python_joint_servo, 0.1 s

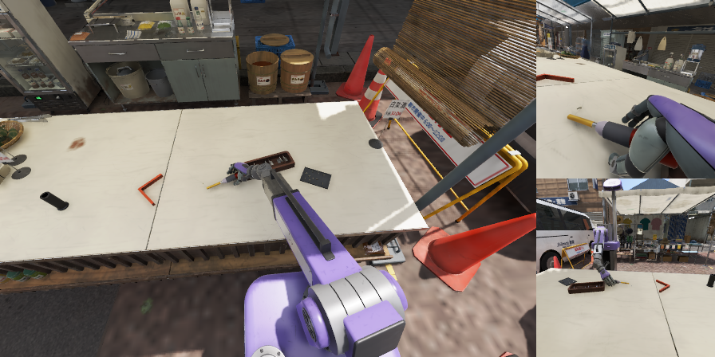R joints -13 65 128 69 -35 -54, 674 292 791, -3 55 -84, 89 40 23, 54, tips 15 13 122, 21 82 123, 4 82 123, -13 82 119, -28 83 106. Torso joints 683. Base. Head -5 54. Camera 29 165 1653, 58 -5 -81, -9 -100 0
arm.servo_j([-0.231, 1.134, 0.128, 1.208, -0.612, -0.934])
arm.gripper.move(0.054)
arm.move_thumb(0.015, 0.013, 0.122)
arm.move_index(0.021, 0.082, 0.123)
arm.move_middle(0.004, 0.082, 0.123)
arm.move_ring(-0.013, 0.082, 0.119)
arm.move_little(-0.028, 0.083, 0.106)
torso.move(0.683)
base.move(0.000, 0.000, 0.000)
head.move(-0.088, 0.942)

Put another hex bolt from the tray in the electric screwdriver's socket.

arm.servo_j([-0.230, 1.161, 0.113, 1.174, -0.624, -0.894])
arm.move_index(0.021, 0.081, 0.123)
